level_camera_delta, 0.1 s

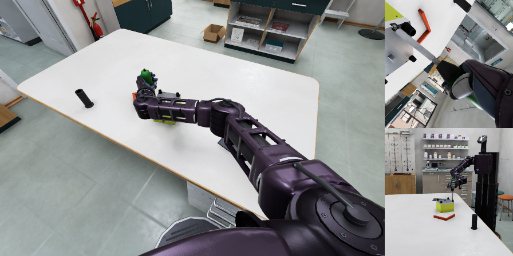R -160 418 551, 45 14 88, -89 8 44, 0, tips 13 37 100, 18 38 104, 5 28 99, -10 38 102, -24 40 90. Base. Head -18 54. Camera 1408, 0 81 59, 100 0 0

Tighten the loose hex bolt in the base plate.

R500501499500500500500t506524487i496470478m500498498r500501500l498498500 B500500500
